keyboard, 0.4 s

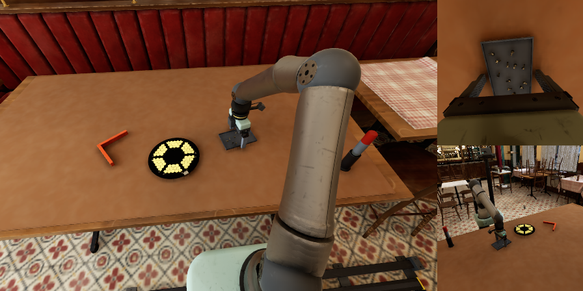R 84 637 586, 0 100 0, 35 0 -94, 110. Base. Camera 652, 0 77 64, 100 0 0

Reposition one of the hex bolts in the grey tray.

> r8
